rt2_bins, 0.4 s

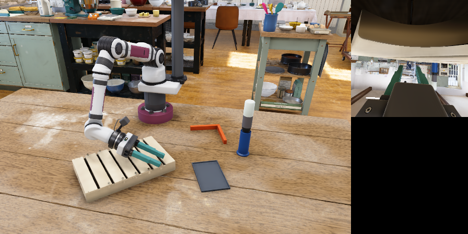R 414 139 825, 1 94 -35, -100 2 2, 35. Camera 1113 360 1376, -86 -20 -47, -23 97 0

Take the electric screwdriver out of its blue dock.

0 121 165 167 76 97 188 70
